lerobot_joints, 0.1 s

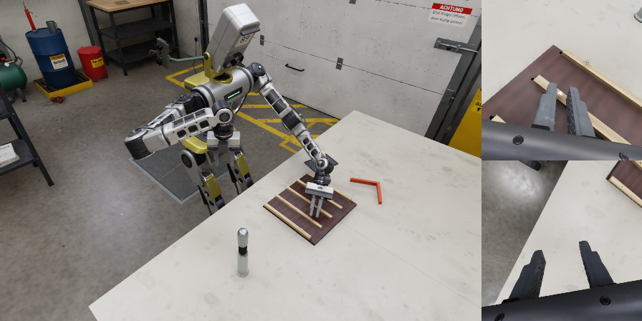R joints 102 72 -76 123 -72 108 -76, 328 -291 308, 0 0 -100, 76 65 0, 44. L joints 55 1 -52 39 -94 45 -60, 615 -71 51, 30 -74 -60, -93 -37 0, 14. Torso joints 399. Base. Camera 929 -897 1011, -51 59 -63, 76 65 0
{"right_j1.pos": 102.0, "right_j2.pos": 72.4, "right_j3.pos": -76.4, "right_j4.pos": 123.4, "right_j5.pos": -72.3, "right_j6.pos": 108.5, "right_j7.pos": -75.9, "right_grip.pos": 40, "left_j1.pos": 54.9, "left_j2.pos": 0.9, "left_j3.pos": -52.4, "left_j4.pos": 39.1, "left_j5.pos": -94.0, "left_j6.pos": 45.0, "left_j7.pos": -60.1, "left_grip.pos": 13, "t1.pos": 399.3, "forward.pos": 0.0, "left.pos": 0.0, "turn_left.pos": 0.0}

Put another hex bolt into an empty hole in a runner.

{"right_j1.pos": 102.0, "right_j2.pos": 72.4, "right_j3.pos": -76.4, "right_j4.pos": 123.4, "right_j5.pos": -72.3, "right_j6.pos": 108.5, "right_j7.pos": -75.8, "right_grip.pos": 40, "left_j1.pos": 54.9, "left_j2.pos": 6.7, "left_j3.pos": -54.1, "left_j4.pos": 49.6, "left_j5.pos": -96.1, "left_j6.pos": 47.9, "left_j7.pos": -46.2, "left_grip.pos": 15, "t1.pos": 399.3, "forward.pos": 0.0, "left.pos": 0.0, "turn_left.pos": 0.0}
